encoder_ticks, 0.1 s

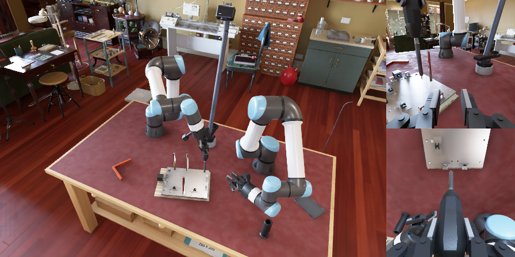R joints 39 12 84 103 71 -70, 397 125 321, -11 32 -94, -94 -34 -1, 32. L joints -27 19 114 49 56 3, 395 293 171, -48 -87 -10, -88 48 -1, 28. Camera 1371 488 1252, -72 -33 -61, -42 91 2
2492,2185,3008,3225,2859,1257,32,1737,2270,3342,2609,2685,2087,28

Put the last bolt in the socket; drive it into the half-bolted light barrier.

2436,2162,3047,3220,2857,1198,22,1672,2218,3379,2583,2653,2082,38
